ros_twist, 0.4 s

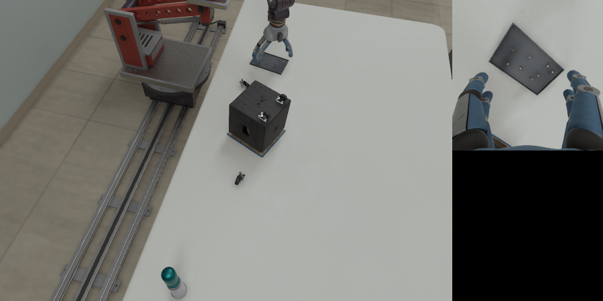R 678 -388 65, 0 0 -100, 85 52 0, 126, tips 19 -74 147, 18 74 147, -18 74 147, -18 -74 147. Base. Camera 806 -1482 1001, -16 52 -84, 96 29 0

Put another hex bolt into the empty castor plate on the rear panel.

twist: {linear: {x: -0.006, y: 0.003, z: -0.002}, angular: {x: 0.03, y: 0.02, z: -0.01}}
gripper: {position: 0.112}
thumb: {thumb_x: 0.000, thumb_y: 0.027, thumb_z: -0.001}
index: {index_x: 0.000, index_y: -0.027, index_z: -0.001}
middle: {middle_x: 0.000, middle_y: -0.027, middle_z: -0.001}
ring: {ring_x: 0.000, ring_y: 0.027, ring_z: -0.001}
cmd_vel: {linear: {x: 0.000, y: 0.000}, angular: {z: 0.000}}
